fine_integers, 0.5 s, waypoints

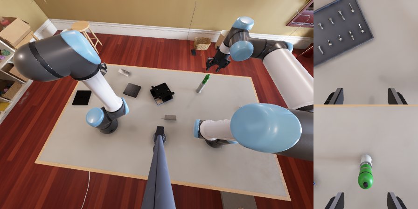R 475 -318 285, 0 0 -100, 0 -100 0, 58. L 500 583 97, 5 -1 -100, 65 -75 4, 60. Camera -100 7 842, 42 5 -91, 12 -99 0
47529,-31760,28514,-31367,63,-46,5825,50032,58345,9671,29165,10892,693,5996

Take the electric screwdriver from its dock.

47515,-31753,28513,-31387,82,-38,5825,52671,70208,9633,26303,17144,121,5997
